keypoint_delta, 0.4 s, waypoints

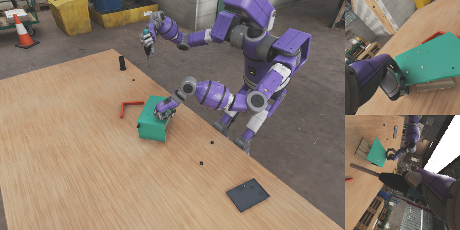R -179 490 1137, -79 34 -52, 55 0 -84, 0, tips 65 96 78, 21 36 85, 5 31 77, -12 23 56. L -43 727 822, -3 100 -1, 99 3 12, 4, tips 17 -33 106, 18 -59 108, 6 -45 63, -10 -43 56. Base. Camera 845, 0 65 76, 100 0 0

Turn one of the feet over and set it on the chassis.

R500499500501500501501500500t499499502i500500491m500501492r500505494 L500502500495501499504501500t501494497i501507497m500500500r500500500 B500500500
